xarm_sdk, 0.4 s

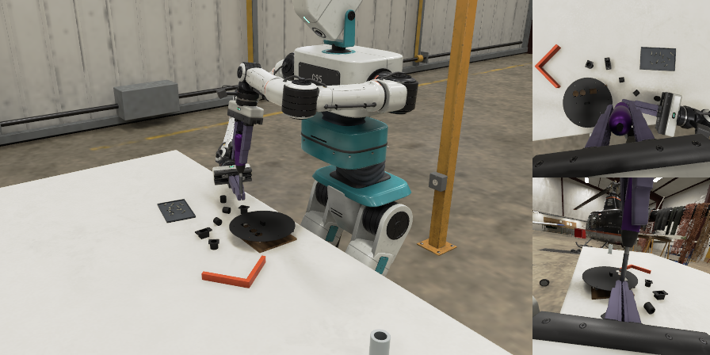R 370 -98 76, 29 95 -14, 96 -29 0, 1. L 375 -87 210, 18 0 -98, 5 -100 0, 33. Base. Camera 1081 1237 751, -48 -79 -38, -85 52 -2
right.set_servo_cartesian([369.8, -97.8, 76.5, 178.7, -82.1, 74.2])
right.set_gripper_position(9)
left.set_servo_cartesian([374.8, -87.2, 209.7, 179.7, -10.5, 2.9])
left.set_gripper_position(220)
base.move(0.0, 0.0, 0.0)

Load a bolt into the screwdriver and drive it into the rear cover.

right.set_servo_cartesian([369.4, -98.8, 76.3, 178.8, -82.2, 74.0])
right.set_gripper_position(82)
left.set_servo_cartesian([374.4, -87.4, 210.1, 179.6, -10.2, 2.9])
left.set_gripper_position(154)
